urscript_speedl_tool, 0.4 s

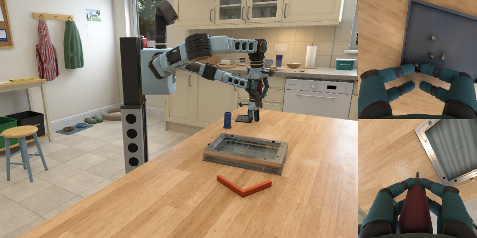R 358 253 1232, 11 99 7, -84 13 -53, 7, tips 19 -11 129, 19 12 128, -19 10 128, -19 -11 129. L 442 491 1581, 1 100 0, 12 0 99, 7, tips 19 12 108, 19 -11 108, -19 -12 109, -19 12 109. Base. Camera 485, 0 28 96, 100 1 0

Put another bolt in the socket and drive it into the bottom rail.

speedl(in_tool([-0.164, -0.032, -0.046, 0.15, -0.09, -0.64]), a=5) # right
rq_move(255) # right
set_thumb([0.000, 0.000, 0.000]) # right
set_index([0.000, 0.000, 0.000]) # right
set_middle([0.000, 0.000, 0.000]) # right
set_ring([0.000, 0.000, 0.002]) # right
speedl(in_tool([0.000, 0.000, 0.000, 0.00, 0.00, 0.00]), a=5) # left
rq_move(231) # left
set_thumb([0.000, 0.001, 0.002]) # left
set_index([0.000, -0.002, 0.001]) # left
set_middle([0.000, 0.000, 0.000]) # left
set_ring([0.000, 0.000, 0.000]) # left
set_base([0.000, 0.000, 0.000])
